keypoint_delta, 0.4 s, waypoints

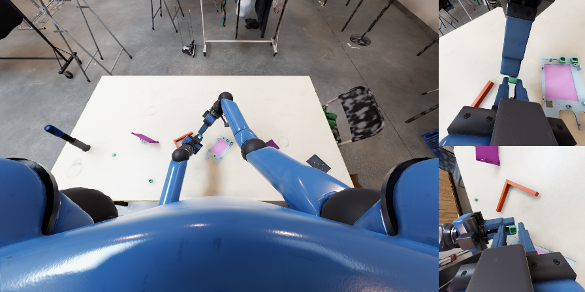R -99 706 452, -58 73 -35, 25 58 78, 28. L -118 740 427, 25 59 77, 77 36 -53, 16. Base. Head 0 63. Camera 821, 0 89 45, 100 0 0

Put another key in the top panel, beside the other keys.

R492514494500499499500500498 L500500500487494509512506492 B500500500 E501500
